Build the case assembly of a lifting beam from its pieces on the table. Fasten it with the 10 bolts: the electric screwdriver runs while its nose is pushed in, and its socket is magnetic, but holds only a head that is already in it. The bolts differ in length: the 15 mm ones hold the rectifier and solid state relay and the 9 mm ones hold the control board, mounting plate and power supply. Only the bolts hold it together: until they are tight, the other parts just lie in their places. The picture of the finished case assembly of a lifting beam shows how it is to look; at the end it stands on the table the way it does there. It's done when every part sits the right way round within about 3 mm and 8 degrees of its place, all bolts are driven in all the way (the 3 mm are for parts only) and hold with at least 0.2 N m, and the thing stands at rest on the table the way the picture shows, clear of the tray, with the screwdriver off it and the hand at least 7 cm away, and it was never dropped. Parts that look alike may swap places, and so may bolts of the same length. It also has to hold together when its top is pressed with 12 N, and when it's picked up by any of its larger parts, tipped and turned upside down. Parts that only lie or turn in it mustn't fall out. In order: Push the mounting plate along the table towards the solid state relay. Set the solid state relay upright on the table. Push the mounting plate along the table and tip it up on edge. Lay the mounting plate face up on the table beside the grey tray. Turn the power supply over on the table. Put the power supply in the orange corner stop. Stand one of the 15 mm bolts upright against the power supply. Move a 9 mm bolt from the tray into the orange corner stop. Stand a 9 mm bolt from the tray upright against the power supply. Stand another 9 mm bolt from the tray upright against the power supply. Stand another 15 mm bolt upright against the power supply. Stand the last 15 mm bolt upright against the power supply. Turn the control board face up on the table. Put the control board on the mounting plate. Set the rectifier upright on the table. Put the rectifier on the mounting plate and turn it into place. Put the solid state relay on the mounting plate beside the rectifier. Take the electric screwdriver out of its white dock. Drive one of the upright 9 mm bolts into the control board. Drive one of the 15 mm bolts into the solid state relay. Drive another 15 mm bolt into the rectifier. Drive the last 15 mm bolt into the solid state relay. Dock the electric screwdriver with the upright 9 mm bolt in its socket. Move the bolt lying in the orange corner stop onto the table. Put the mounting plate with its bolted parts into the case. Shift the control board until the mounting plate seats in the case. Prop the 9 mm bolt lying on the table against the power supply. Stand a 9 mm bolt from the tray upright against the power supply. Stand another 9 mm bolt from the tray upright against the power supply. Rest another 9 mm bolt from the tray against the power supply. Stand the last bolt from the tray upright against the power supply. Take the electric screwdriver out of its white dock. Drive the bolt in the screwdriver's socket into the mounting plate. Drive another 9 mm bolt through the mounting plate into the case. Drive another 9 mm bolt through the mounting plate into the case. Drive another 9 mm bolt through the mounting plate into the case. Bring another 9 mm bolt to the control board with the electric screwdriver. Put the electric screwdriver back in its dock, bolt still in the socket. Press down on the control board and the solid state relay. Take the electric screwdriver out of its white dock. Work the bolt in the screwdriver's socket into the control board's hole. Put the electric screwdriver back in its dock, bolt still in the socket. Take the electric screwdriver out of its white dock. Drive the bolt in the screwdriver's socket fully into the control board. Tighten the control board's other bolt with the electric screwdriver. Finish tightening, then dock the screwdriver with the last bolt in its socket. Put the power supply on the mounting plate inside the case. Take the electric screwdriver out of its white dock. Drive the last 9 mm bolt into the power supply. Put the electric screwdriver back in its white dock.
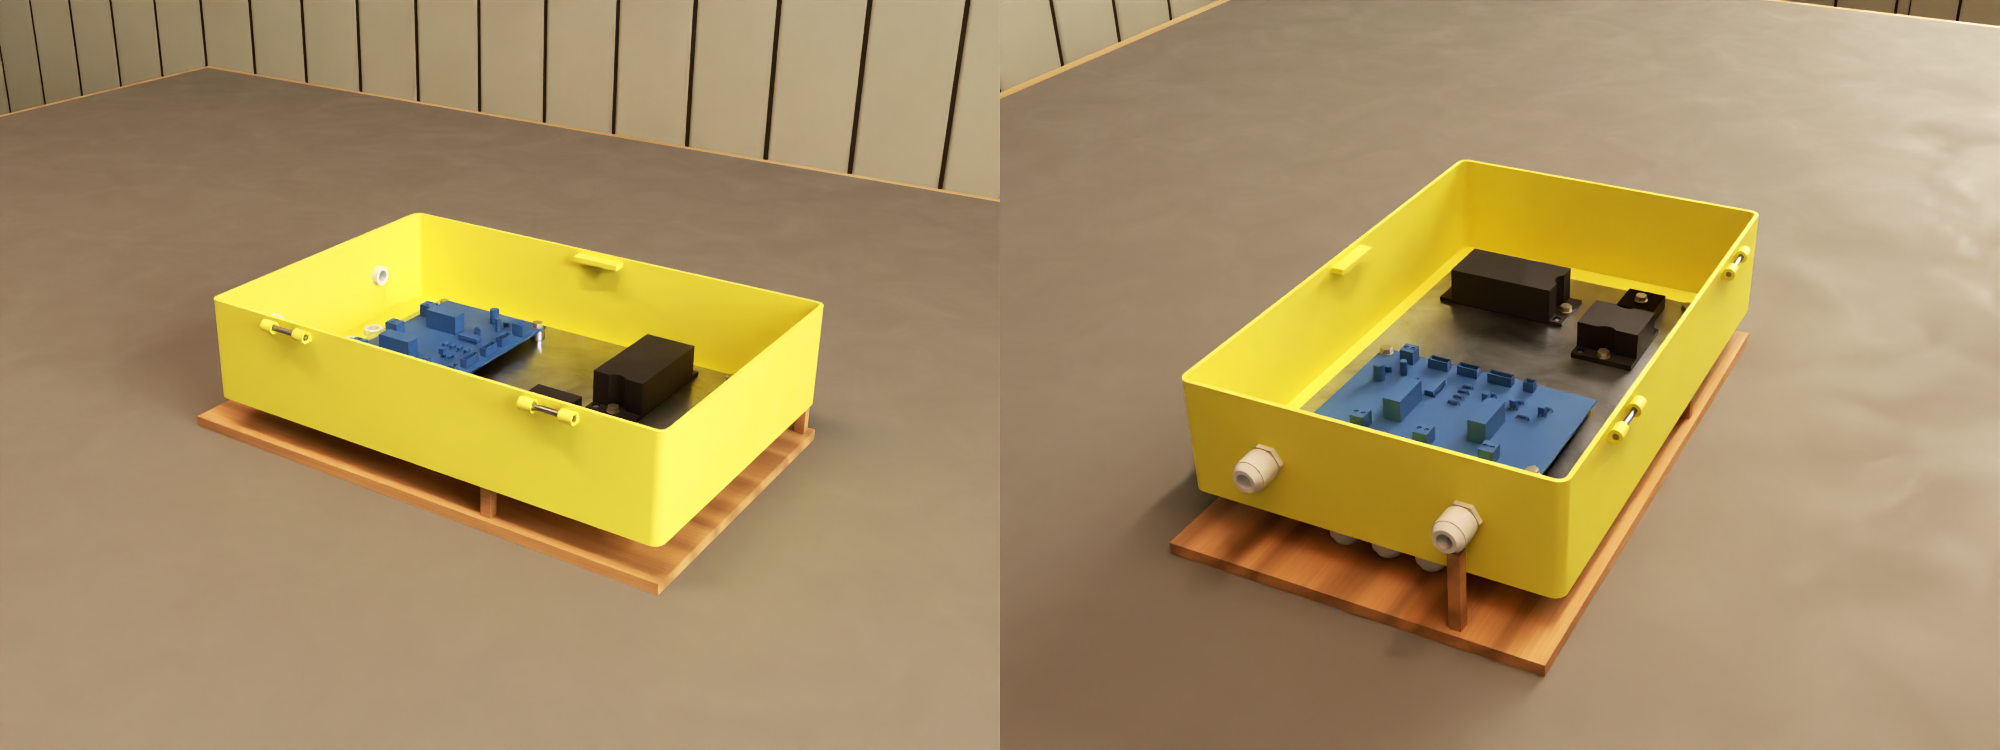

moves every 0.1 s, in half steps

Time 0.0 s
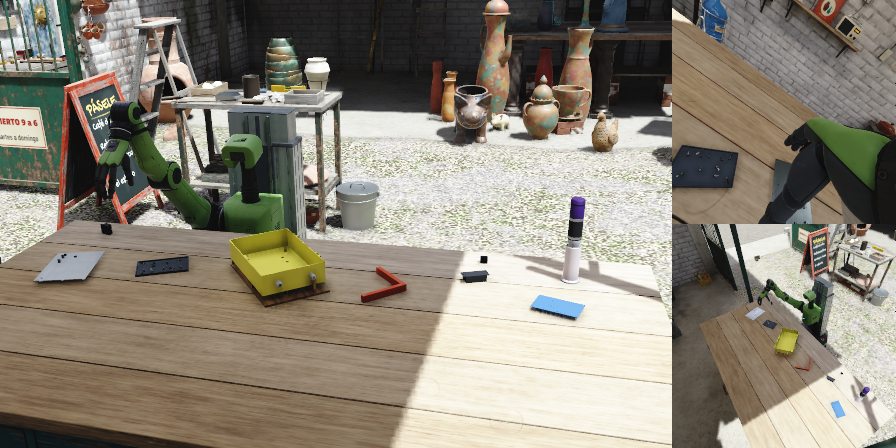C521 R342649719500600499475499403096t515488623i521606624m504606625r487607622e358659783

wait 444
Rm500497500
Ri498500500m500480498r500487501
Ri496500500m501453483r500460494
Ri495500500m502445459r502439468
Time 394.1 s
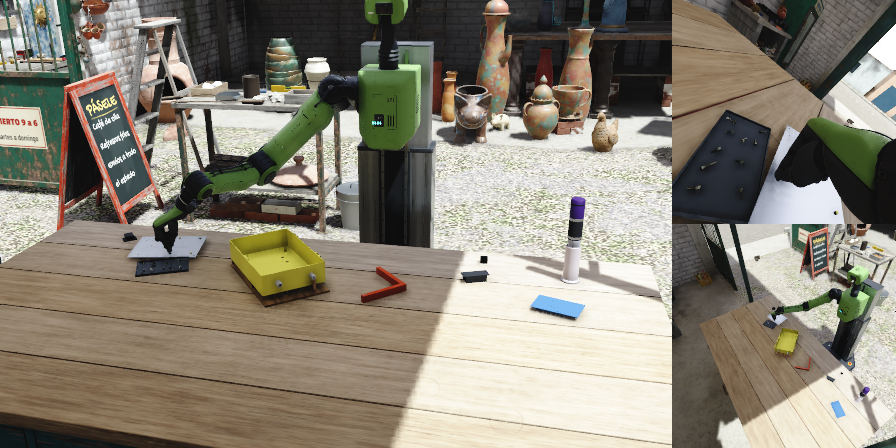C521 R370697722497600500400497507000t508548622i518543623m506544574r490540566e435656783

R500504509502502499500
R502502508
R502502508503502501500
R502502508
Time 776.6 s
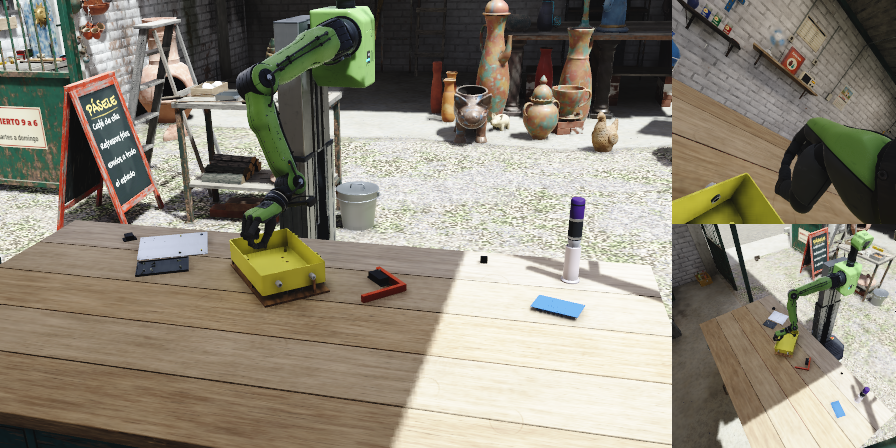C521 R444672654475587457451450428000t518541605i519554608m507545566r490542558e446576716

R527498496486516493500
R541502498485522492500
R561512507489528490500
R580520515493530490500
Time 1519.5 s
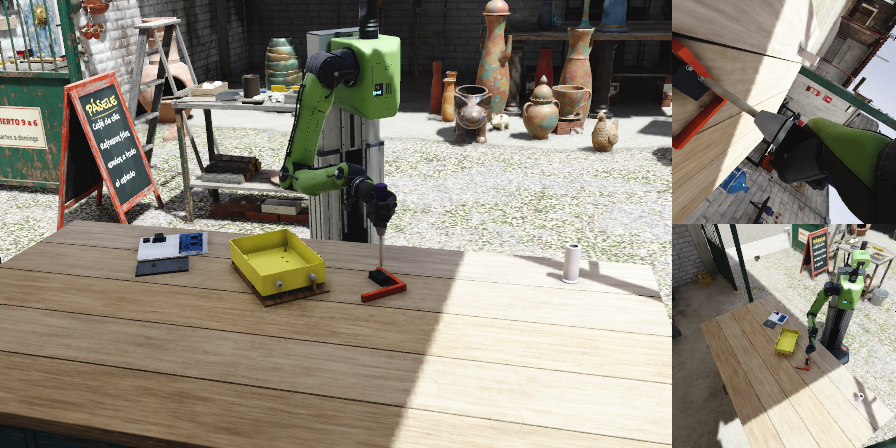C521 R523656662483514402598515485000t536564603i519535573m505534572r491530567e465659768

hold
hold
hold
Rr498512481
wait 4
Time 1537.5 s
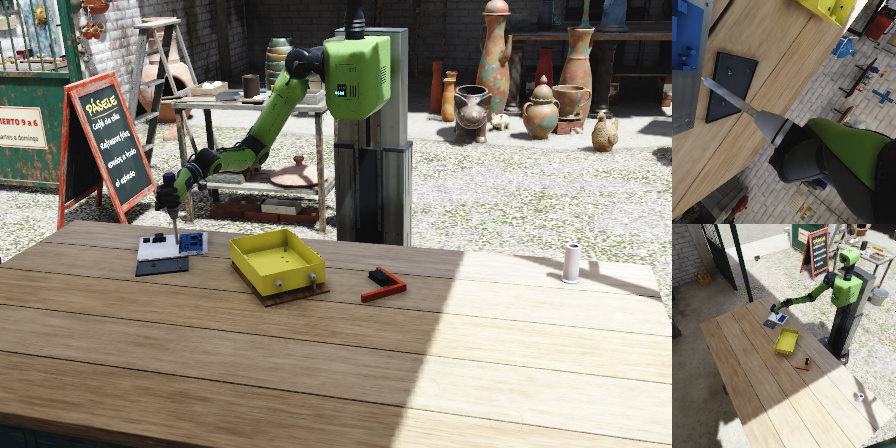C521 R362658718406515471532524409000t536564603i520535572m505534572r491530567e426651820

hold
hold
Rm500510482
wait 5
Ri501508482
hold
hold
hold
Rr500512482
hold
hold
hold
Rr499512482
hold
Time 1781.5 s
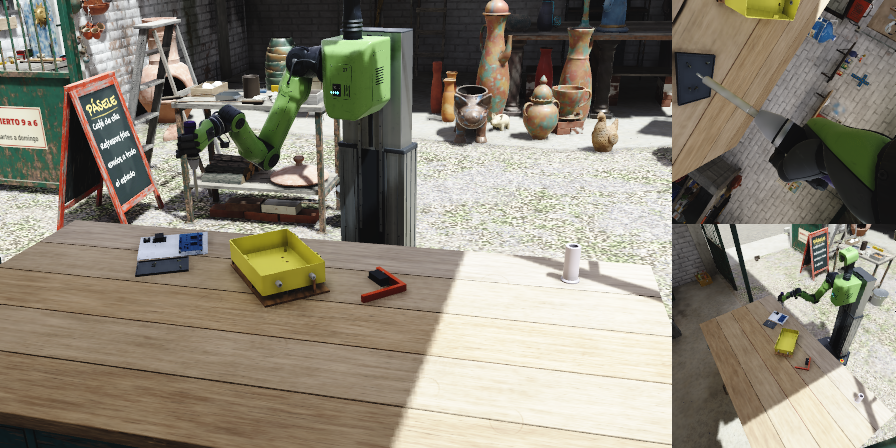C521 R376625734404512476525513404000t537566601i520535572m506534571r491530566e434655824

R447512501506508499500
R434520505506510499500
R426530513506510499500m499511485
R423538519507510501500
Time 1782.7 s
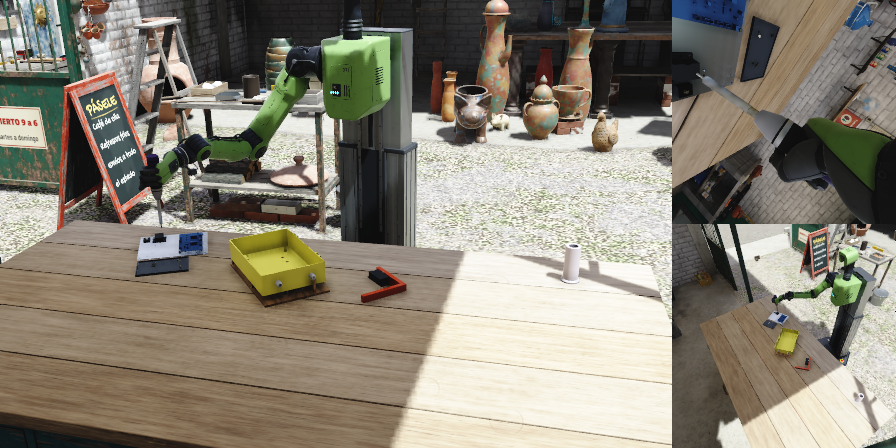C521 R345651742402512486517523404000t536565601i520535572m505534571r491530566e424649834

R506522499
R506518499m501511485
R506510499
hold
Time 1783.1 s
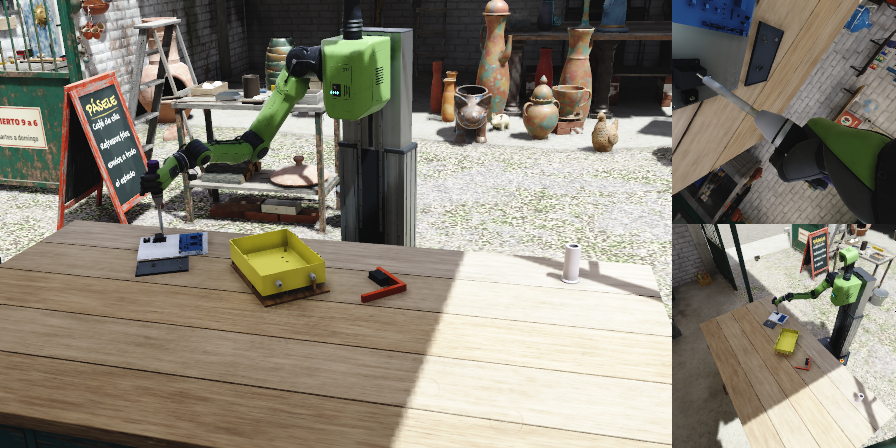C521 R345654742402512485518523404000t536565601i520535572m506534571r491530566e425650834

R506502499
hold
hold
hold
hold
hold
Rm500511485
hold
Rr499514487
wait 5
Rm499511485
hold
hold
hold
hold
Ri503508484
hold
Rm500511485
hold
hold
hold
Rr498514488
hold
Rt497505498m501511485
hold
hold
Ri502508484
hold
hold
hold
Rm500510485
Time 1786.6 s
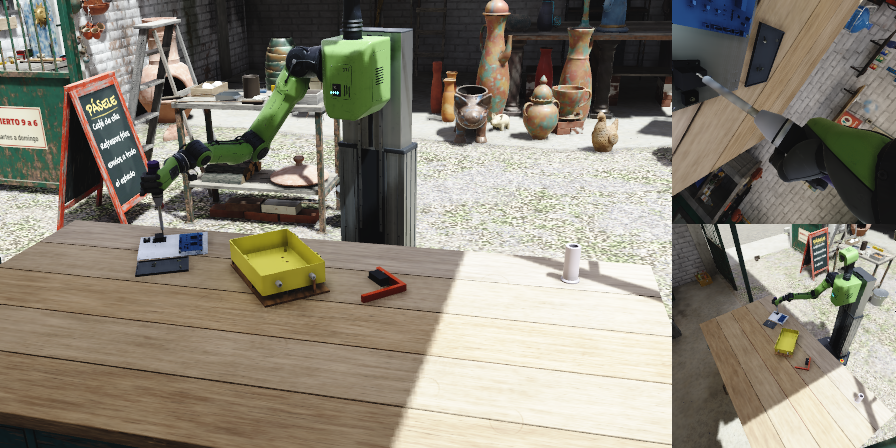C521 R345655742402512485518523404000t537565602i520535572m506534571r491530566e425650834

R509504500500498500500
R513506500
R512510501499498498500t498505497
R509510500499498498500
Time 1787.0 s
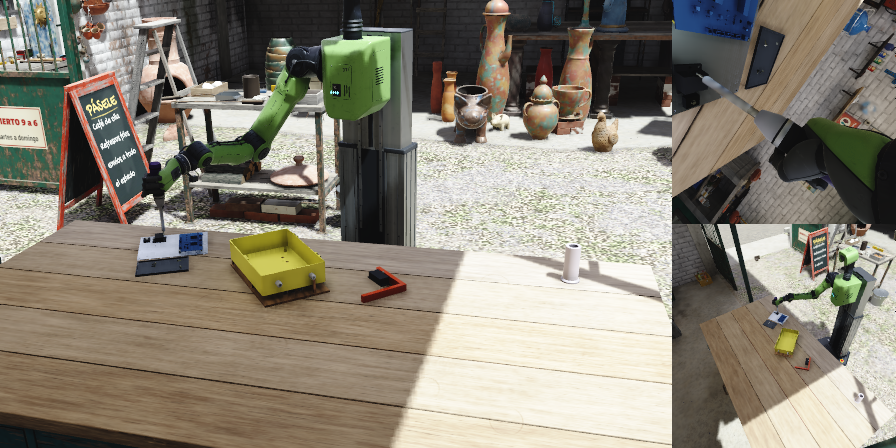C521 R347656742402512483519522404000t537565602i520535572m506534571r491530566e426650834

R506512499m499511485
R504510500r498514487
R504508500t497505496
R505506502
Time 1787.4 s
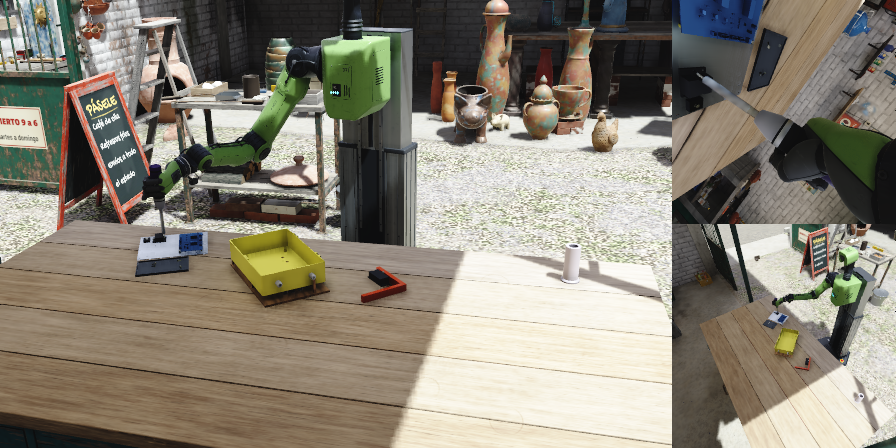C521 R347658742402512483519523405000t537565601i520535572m505534571r491530566e426651834

hold
hold
R504500500
Rt498504498m500511485r499514487
hold
Rt498504499
hold
Rm501511485
hold
Rt497505497
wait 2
R506500499
hold
R507500501m500511485
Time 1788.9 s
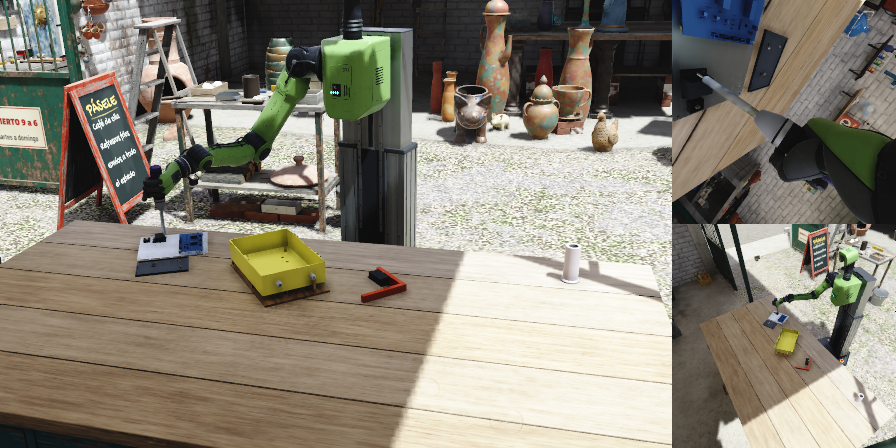C521 R347658742402512483520523405000t537565602i520535572m506534571r491530566e427651834

hold
hold
R504500500
hold
hold
Rm499511485
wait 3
Ri502508484
Rr498514488
hold
hold
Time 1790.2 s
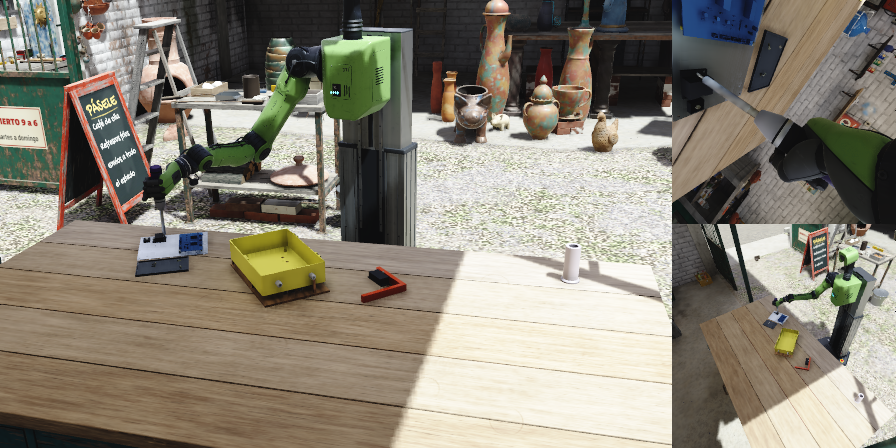C521 R347659742402512483520522405000t536565602i520535572m505534571r491530566e427651834

Rm500511485
hold
R505502502
hold
R505502502502500499500
R504502500m501511485
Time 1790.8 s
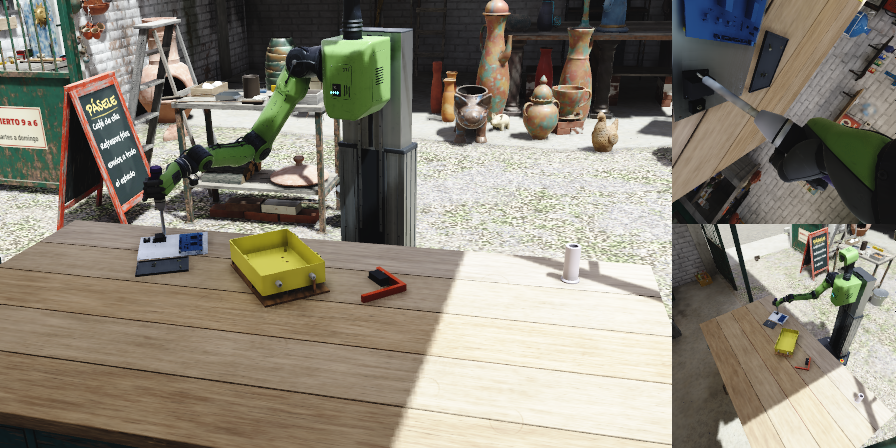C521 R347659742402512483520523405000t536565602i520535572m505534571r491530566e427651835

R504504500
hold
hold
R503506501499498498500
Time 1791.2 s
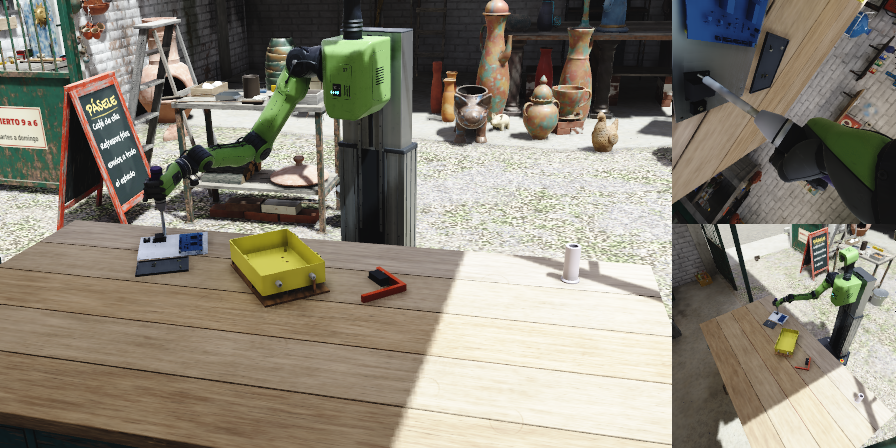C521 R347660742402512483520523405000t536565602i520535572m506534571r491530566e427651834

hold
hold
Rr499514487
R504500500
Rm500510485
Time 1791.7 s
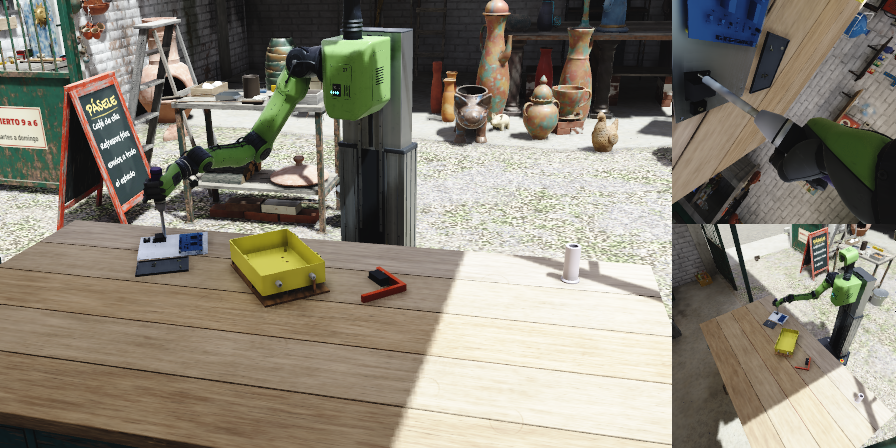C521 R347660742402512482520523405000t536565602i520535572m506534571r491530566e427651835

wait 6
Rm499511485
Rr498514487
hold
hold
hold
hold
hold
Rm500511485
hold
R504502500
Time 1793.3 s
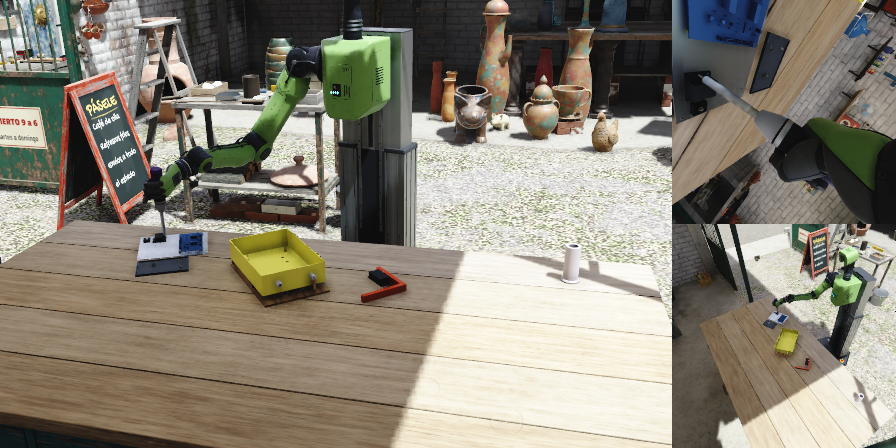C521 R347660742402512482520523405000t536565602i520535572m505534571r491530566e427651835

R505506502
R505506502
R503506501m501511485
R503506501
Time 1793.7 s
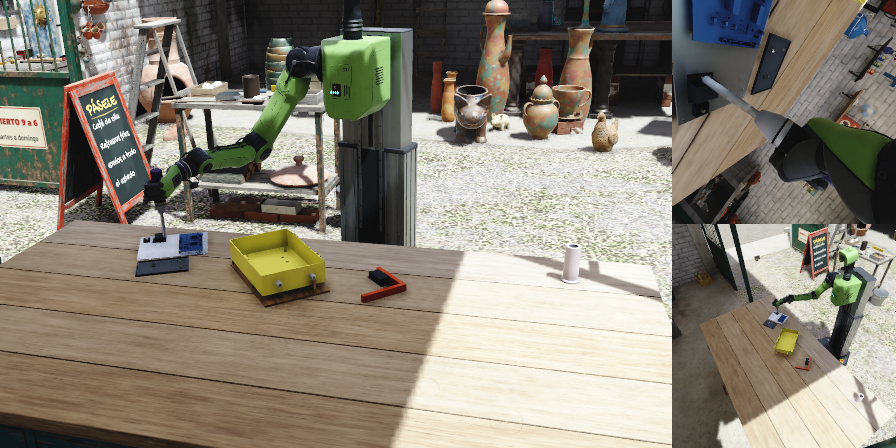C521 R347661742402512482520522405000t536565602i520535572m506534571r491530566e427651835

R502506499502500499500
R500510496506500499500
R498512492508502498500
R497512493508502498500
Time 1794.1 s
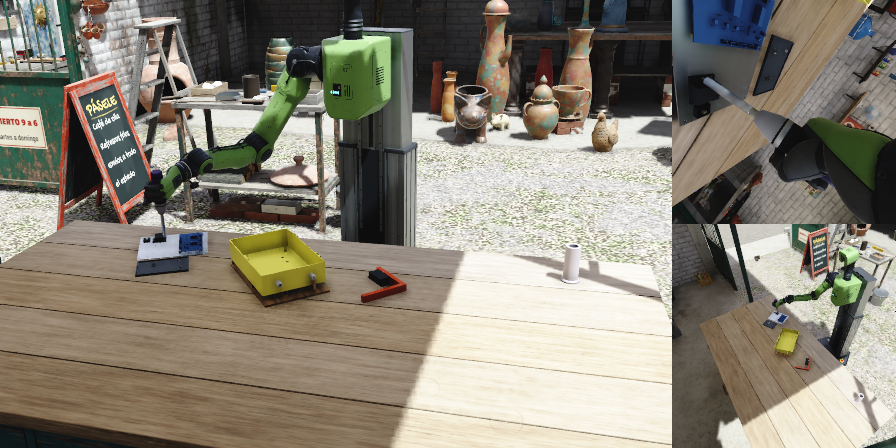C521 R347662741402512483520526405000t536565602i520535572m506534571r491530566e428652833

R497512495507500501500
R496510497
hold
R494508501502500499500m500511485
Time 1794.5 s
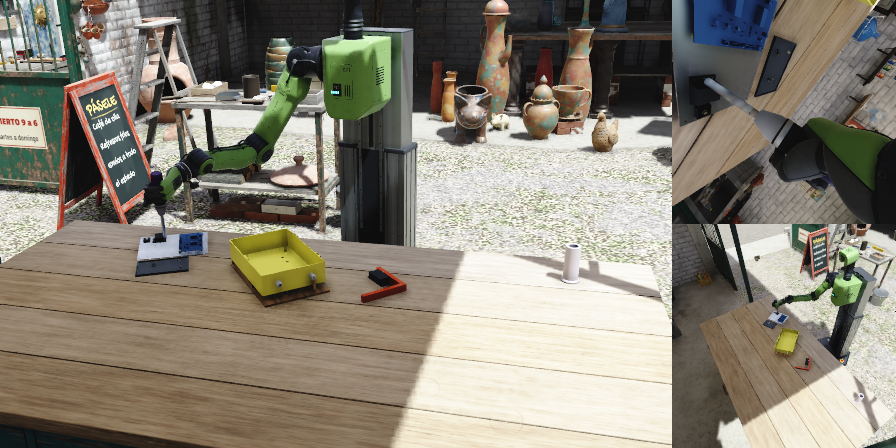C521 R347662740402512483519528406000t536565602i520535572m506534571r491530566e428652831

Rr499514488
R494508501
hold
R494508501
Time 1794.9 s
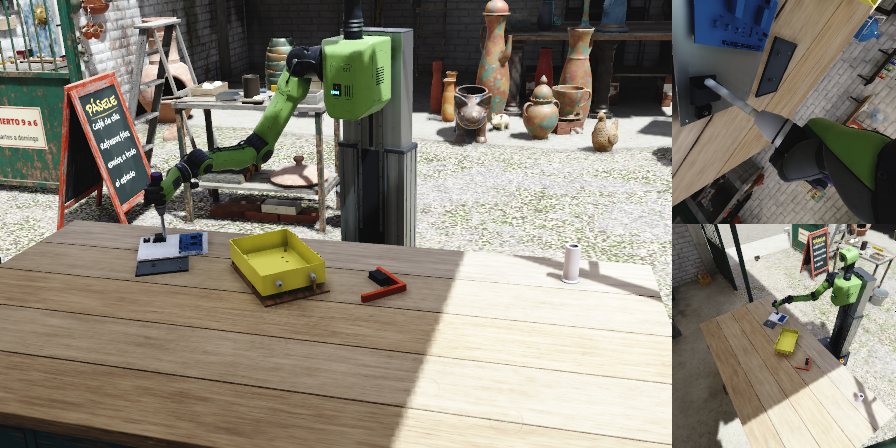C521 R347663740402512484519529406000t536565602i520535572m505534571r491530566e429652830

hold
R494508501502500499500
hold
hold
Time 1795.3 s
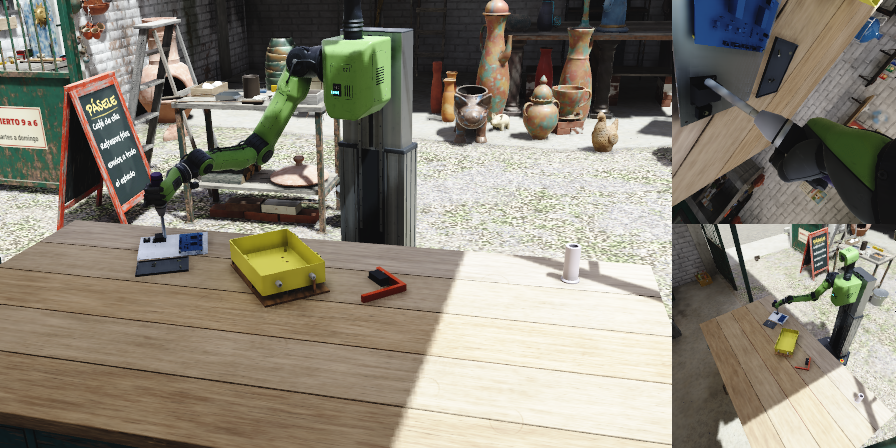C521 R347663740402512484519530407000t536565602i519535572m505534571r491530566e429652830

hold
hold
hold
hold
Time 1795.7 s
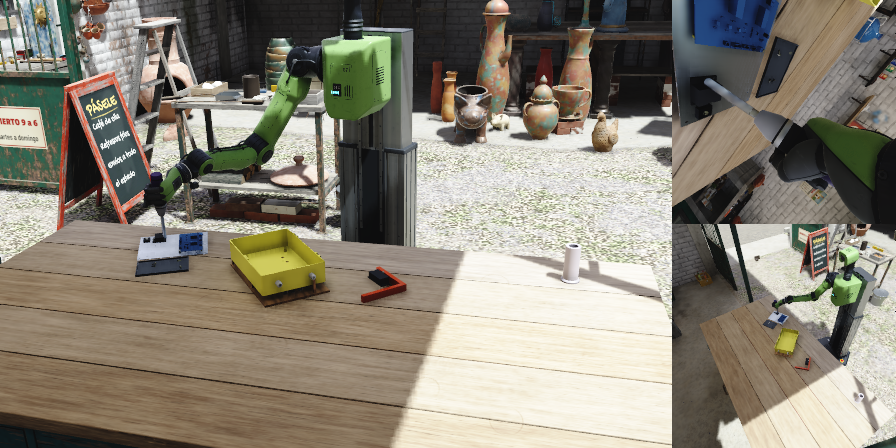C521 R347663740402512484519530407000t536565602i519535572m505534571r491530566e429652830

R495508503
hold
hold
hold
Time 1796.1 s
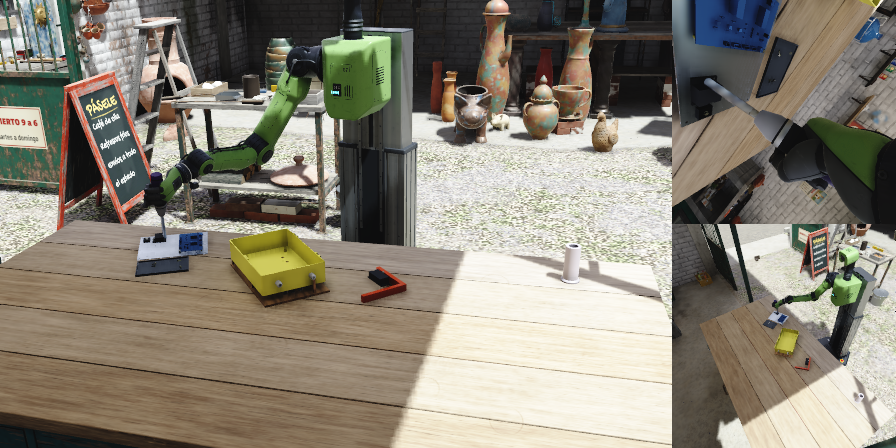C521 R347663740402512484519530407000t536565602i519535572m505534571r491530566e429652830

hold
R495508503t498505497r498514488
hold
hold
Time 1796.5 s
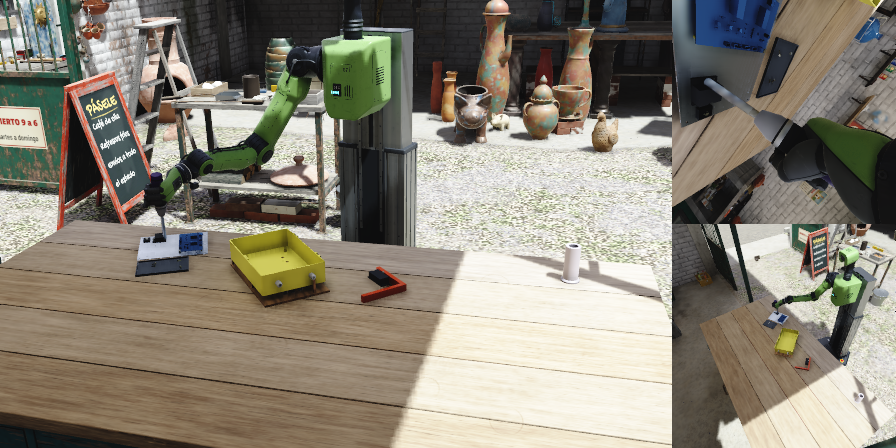C521 R347663740402512484519530407000t537565602i519535572m505534571r491530566e429652830

hold
hold
hold
R495508503
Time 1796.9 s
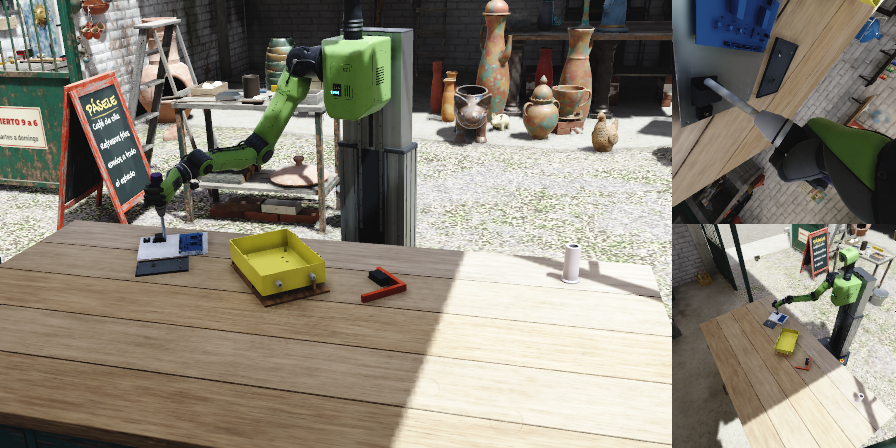C521 R347663740402512484519530407000t537565602i519535572m505534571r491530566e429652830

hold
hold
hold
Ri503508484r499514488
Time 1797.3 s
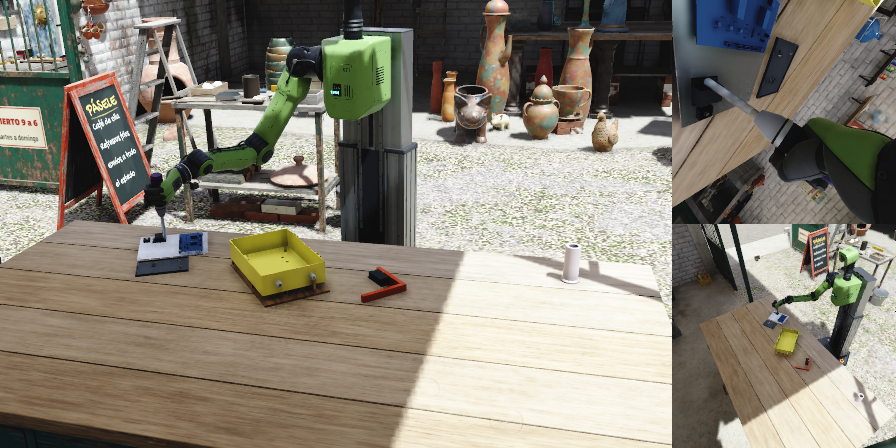C521 R347663740402512484519530407000t537565602i520535572m505534571r491530566e429652830

hold
R495508503
hold
hold
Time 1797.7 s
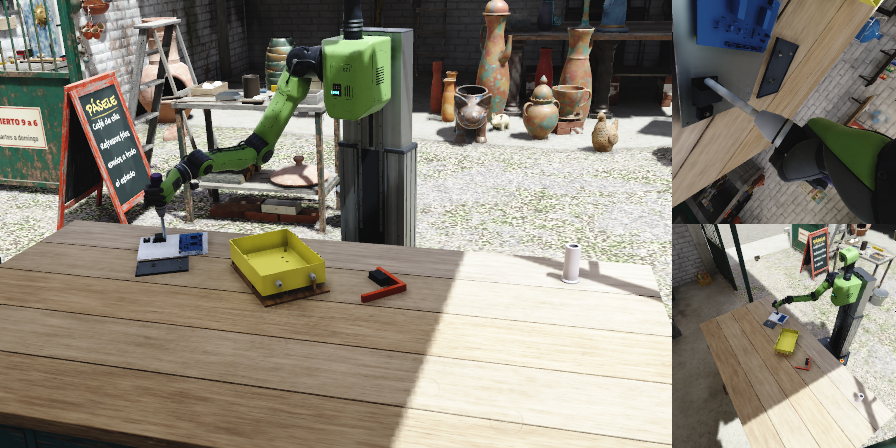C521 R347664740402512484519530407000t537565602i520535572m505534571r491530566e429652830

hold
hold
hold
hold
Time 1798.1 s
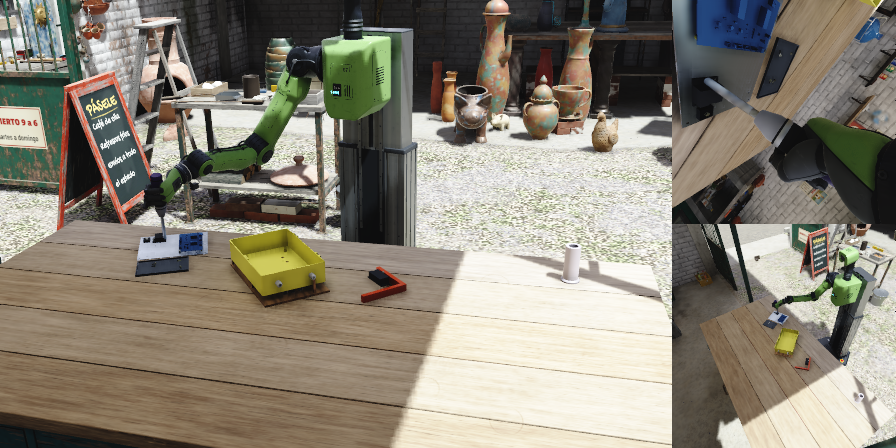C521 R347664740402512484519530407000t537565602i520535572m505534571r491530566e429652830

R495508504
hold
hold
Rt497505497
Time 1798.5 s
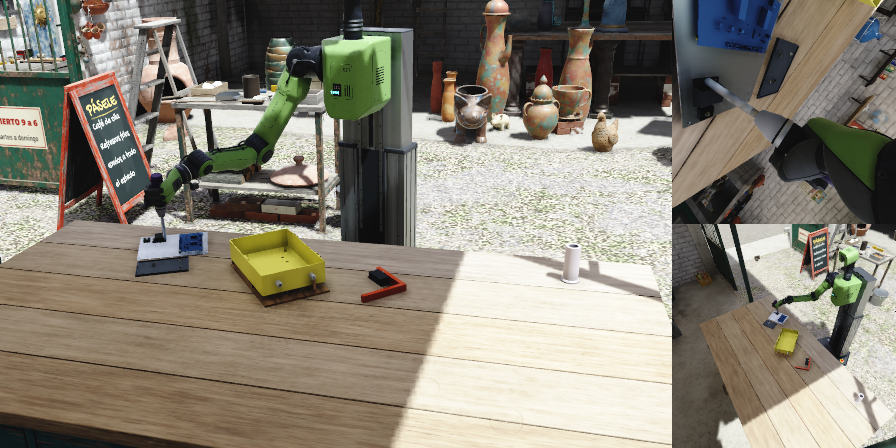C521 R347664740402512484519530406000t537565602i520535572m505534571r491530566e429652830

hold
Rr499513487
Rt498502499
R492508502t498501500m500510484
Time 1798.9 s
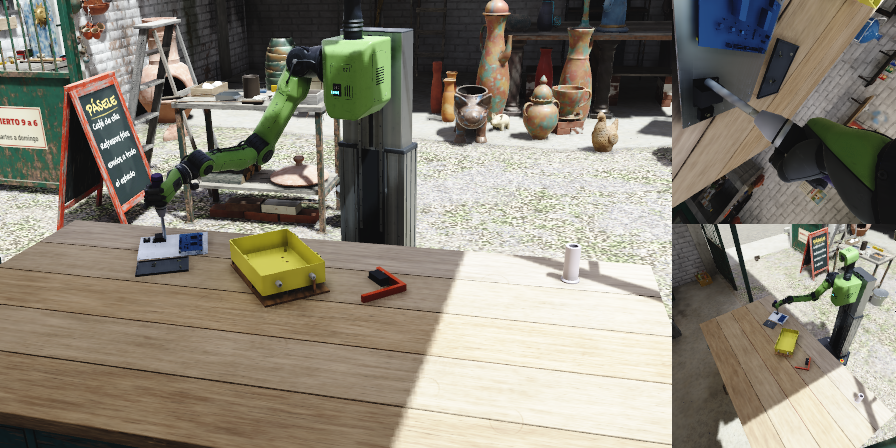C521 R347664740402512483520530407000t537565602i520535571m505535571r491530567e429652830

Rt498501500
R495508503i502509485
Rt498502499
Rr499513486
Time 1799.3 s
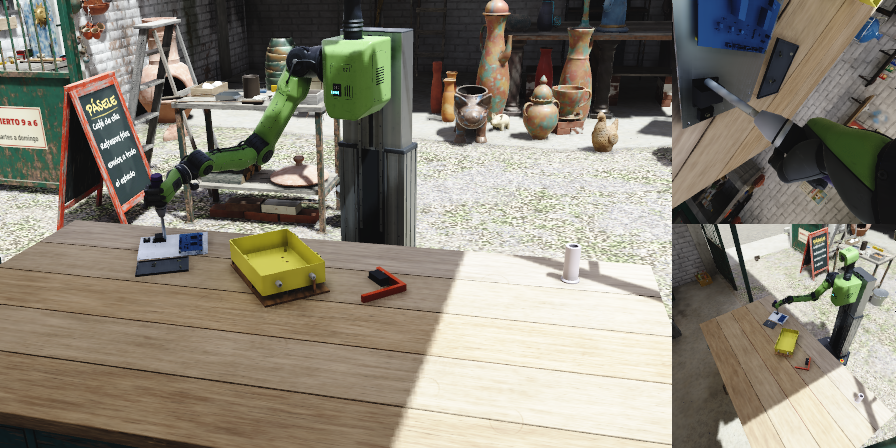C521 R347664740402512484519530406000t537563603i520535571m505535571r491530567e429652830

hold
hold
R495506503
R496504502
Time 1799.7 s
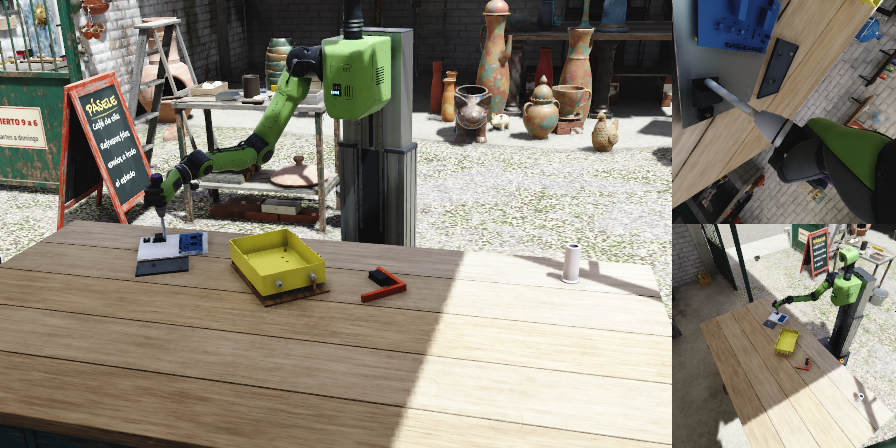C521 R347664740402512484519530406000t537563603i520535571m505535571r491530566e429652830

R498500501
R501498502i502509486m501510483
R501500502
hold
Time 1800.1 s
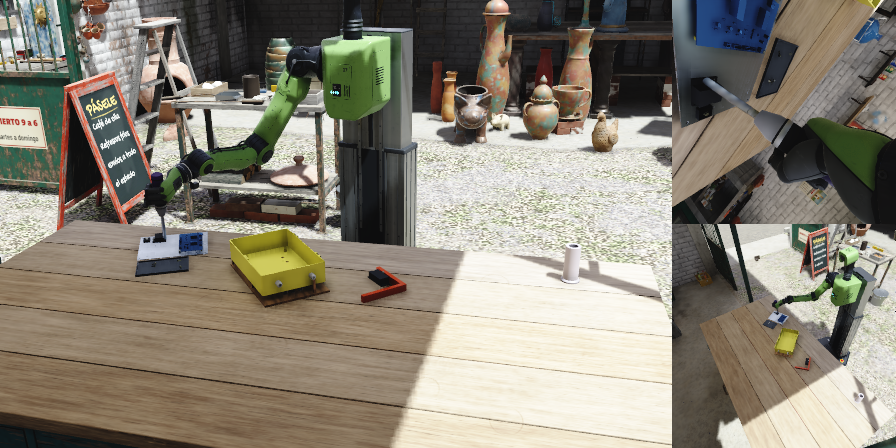C521 R348663740402512483520530407000t537564603i520535571m506534571r491530566e429652830

hold
R501502502499500498500
hold
hold
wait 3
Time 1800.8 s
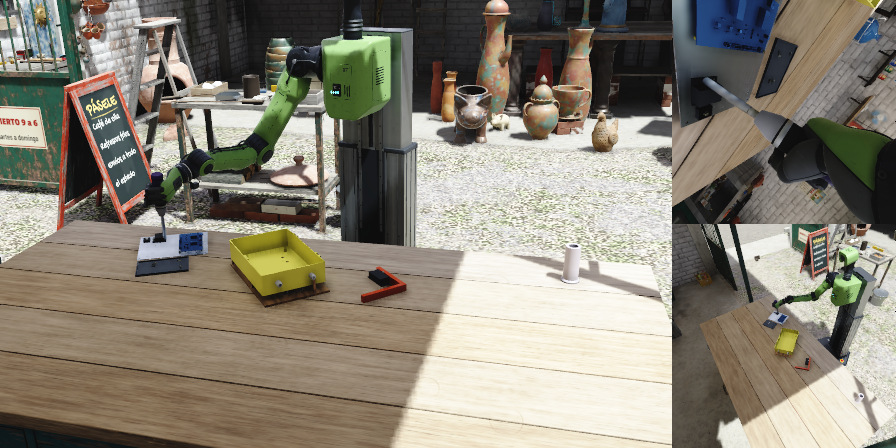C521 R347663740402512483520530406000t537563603i520535571m505534571r491530566e429652831

Rm500510483
hold
R500502500
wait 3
R507500501499496503500i501510487
R520496504496488511500
R532494502495482518500
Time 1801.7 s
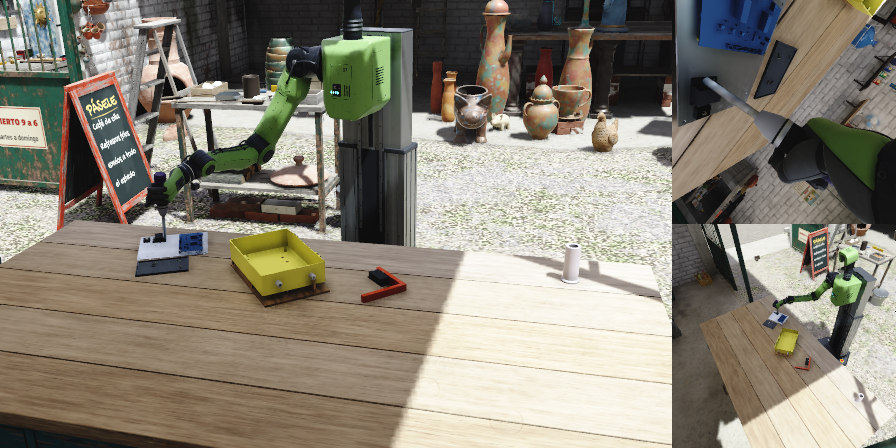C521 R350662740403507478523529407000t536564603i519535571m505534571r491530566e429653832

R539496495500480524500t498502499
R542498487506482526500t497503499
R542502482510484526500
R542504482513486527500t497503498m501510483
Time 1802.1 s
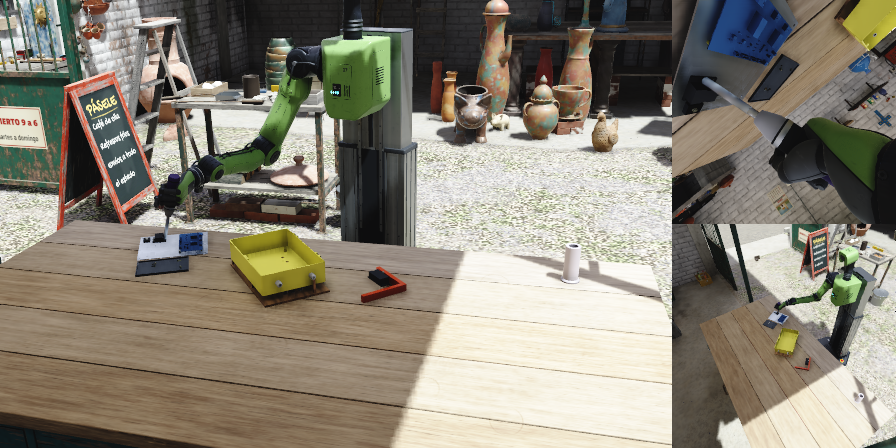C521 R358661737406490467527538412000t536564603i519535571m505534571r491530566e434655836

R543506484513488527500t497504498
R538506487510490522500i502509487
R523500493504494514500t497504498
R512494497r498513486
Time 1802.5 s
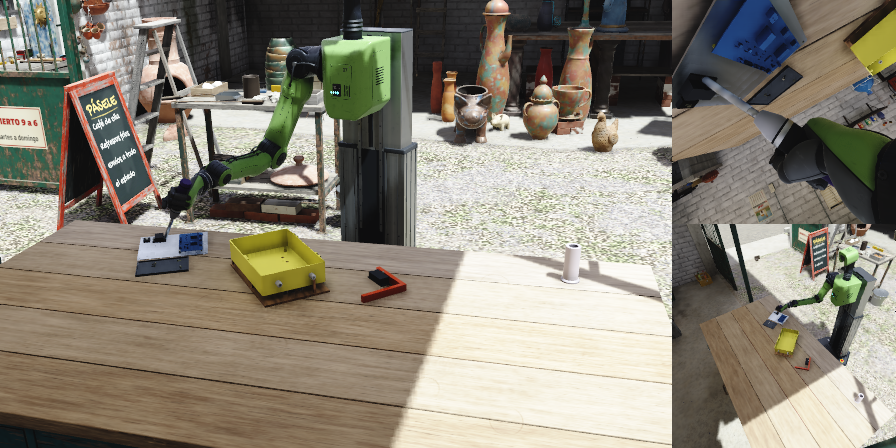C521 R364662735411479460526547416000t535564602i519535571m506534571r491530566e440658835

R506490499
R506488499t497505497
R508484498
R511484499501500497500t496505497i503509487
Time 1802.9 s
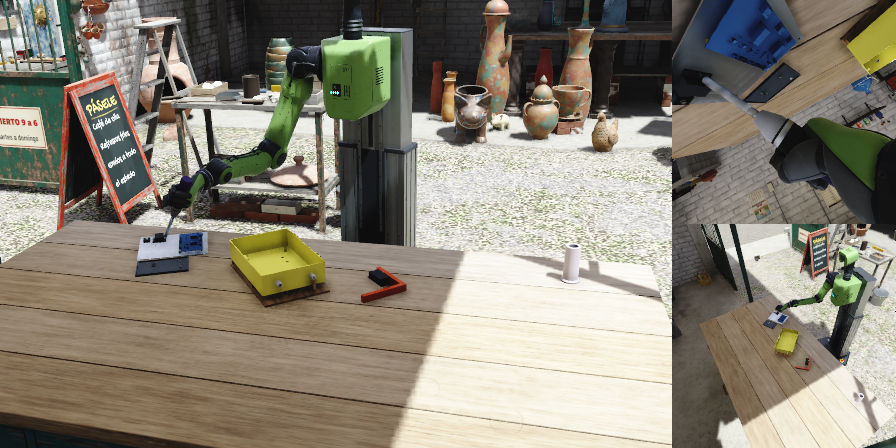C521 R365659734411479460527546416000t535564602i519535571m506534571r491530566e440658835

hold
Rt497504498
R503498501t499502499
Rt499501500
hold
Rt499502499
Rr499513487
hold
Rm500510483
hold
Ri502509487
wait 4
Ri501510487
hold
Rr499513486
hold
Rt497503499
hold
Rt497504498
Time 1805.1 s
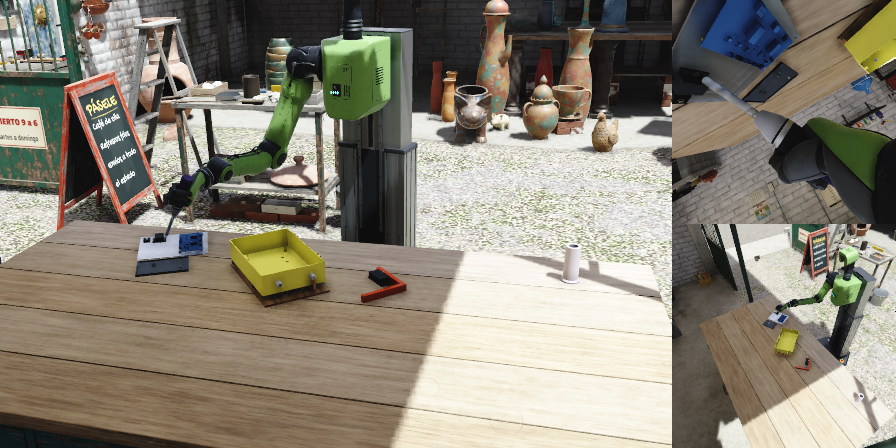C521 R366659734410480460527547416000t535564603i519535571m505534571r491530566e440658835

Rt497504498
hold
Rt497504498
Rt497505498
Rt497505497i502509487
hold
hold
Rt497505497
hold
Rt496506497
Ri503509487
Rt498504498
Rt499502499
Rt499501499
hold
hold
hold
hold
hold
hold
Ri502509487
hold
Rr498513486
hold
hold
hold
hold
Ri501509487
hold
hold
hold
Rt498503499
hold
Rt498504499
hold
Rt497504498r499513487
Rt497505497i502509487
hold
Rt497505497
Rt498504498
Rt499502499
hold
hold
Rr499513486
Rt498503498
hold
Rt497504498
Rt498502499
hold
Rt499502499
Ri502509487
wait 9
Rm501510483
hold
hold
hold
hold
hold
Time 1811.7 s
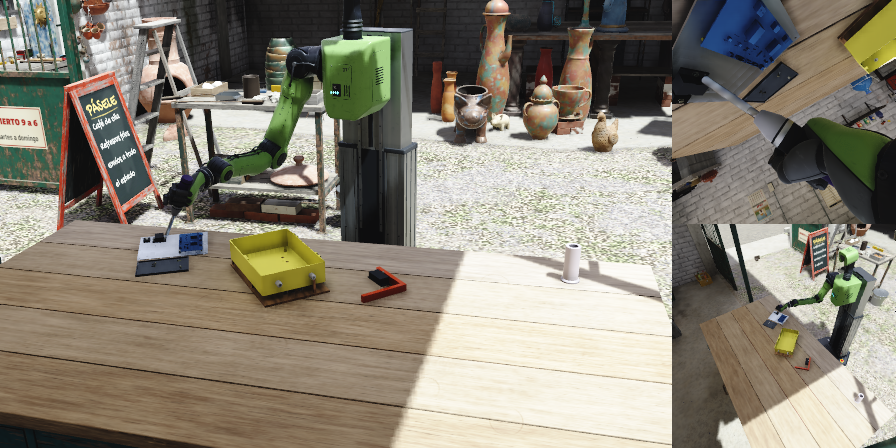C521 R366659734410480460527547416000t536563603i520535571m506534571r491530566e440658835

R503490501
R503480501
R501464502
R501454502502502499500
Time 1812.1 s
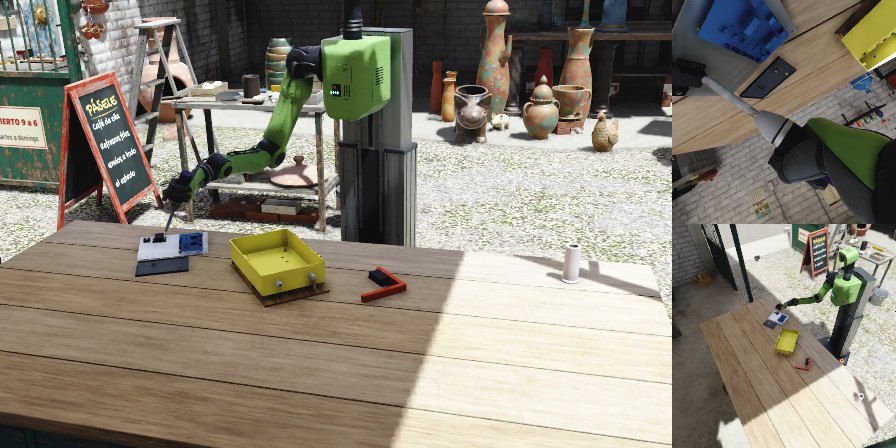C521 R366654734410479461526547415000t536563603i520535571m506534571r491530566e439657836

R503434501
R503420501499504498500
R500414500499506498500
R499420498502506499500
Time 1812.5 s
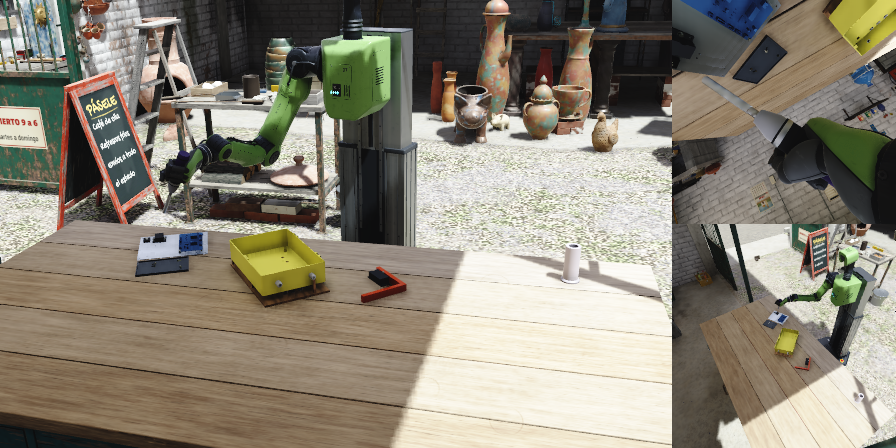C521 R365638734409480464523546415000t536563603i520535571m506534571r491530566e434655835

R499432498502506499500m500509483
R500444500502506499500
R500466500
R500484500
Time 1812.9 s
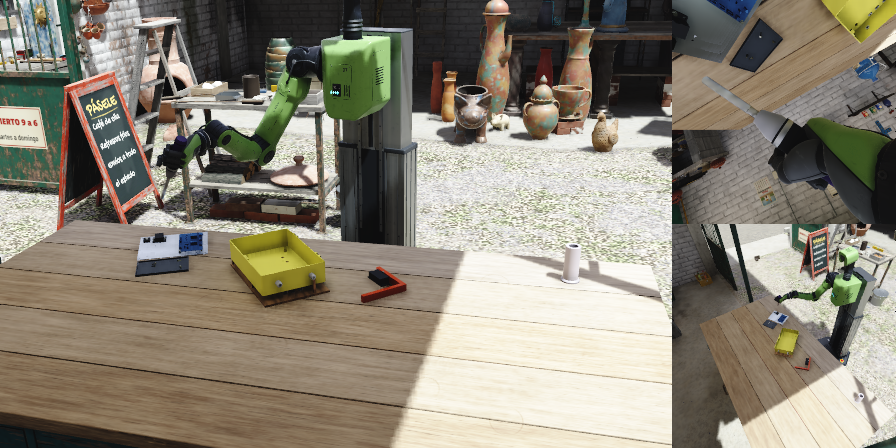C521 R365629734408479467520547414000t536563603i520535571m505534571r491530566e430653831

R502498499499500498500
hold
hold
hold
R506500499 B500500504
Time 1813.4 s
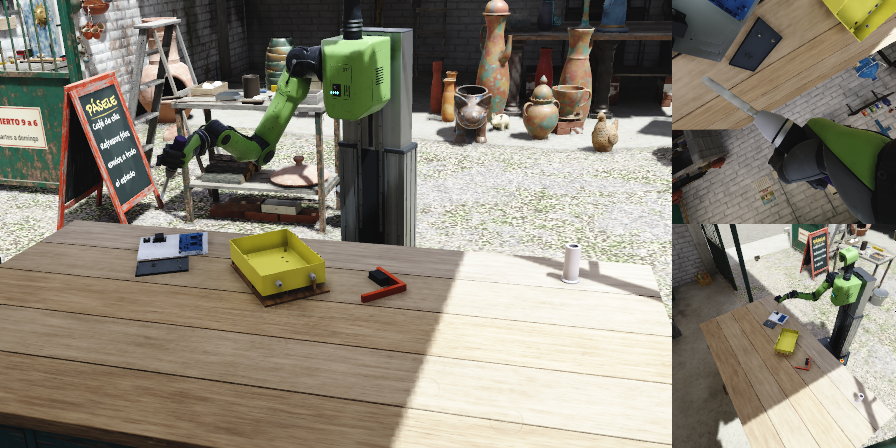C521 R365628734408479467520547414000t536563603i520535571m505534571r491530566e430653831

R511500490500498500500 B500500511
R520502477500496500500 B500500521
R529502462500496500500 B500500531
R534500455500496500500i502510487 B500500541
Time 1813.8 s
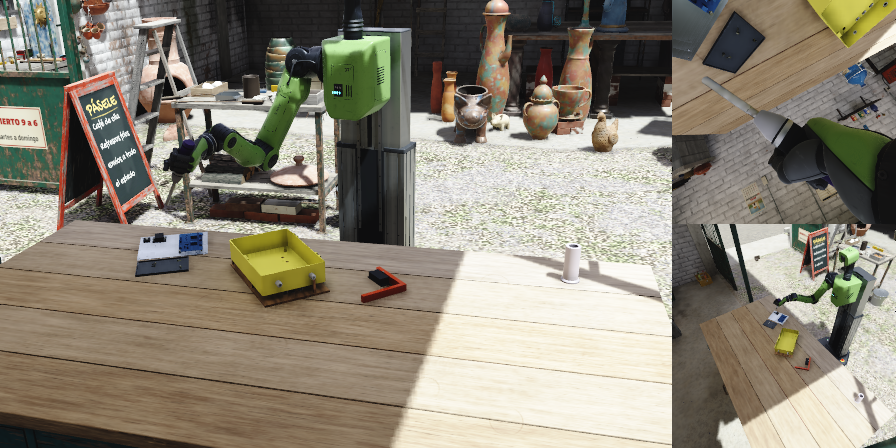C521 R375629719411478459527546416000t536563603i520535571m505534571r491530566e434655822

R538500453500494500500 B500500549
R539502457r498513487 B500500557
R538500464502494499500 B500500564
R538498469 B500500570
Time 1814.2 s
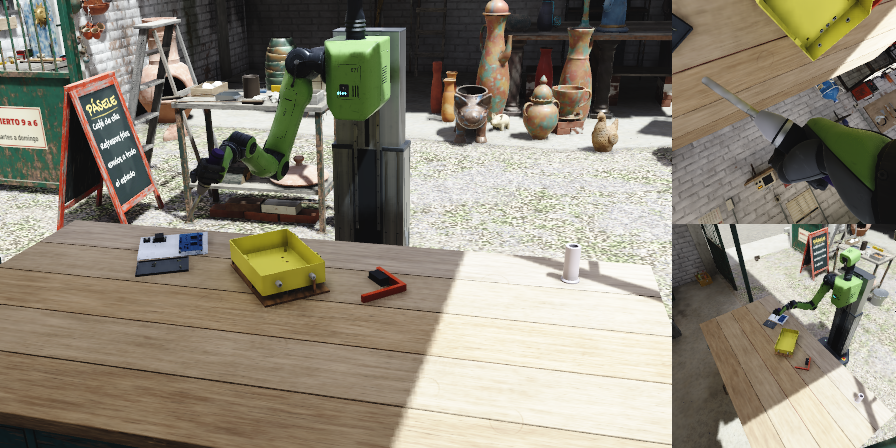C521 R402629689421478442544547423000t536563603i520535571m505534571r491530566e444658800

R536498472501496497500 B500500575
R534498477499496498500 B500500579
R530500484500496500500 B500500583
R526498490502496499500 B500500584
